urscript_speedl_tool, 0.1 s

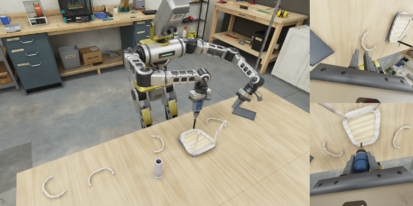R 249 698 884, 0 100 0, -88 0 -47, 35. L 531 796 1028, -49 85 -16, -79 -52 -33, 15. Base. Camera 907, 1 60 80, 100 -2 0

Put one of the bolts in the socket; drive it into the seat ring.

speedl(in_tool([0.000, 0.000, 0.000, 0.00, 0.00, 0.00]), a=5) # right
rq_move(197) # right
speedl(in_tool([-0.035, -0.066, -0.024, 0.33, -0.03, 1.11]), a=5) # left
rq_move(229) # left
set_base([0.000, 0.000, 0.00])
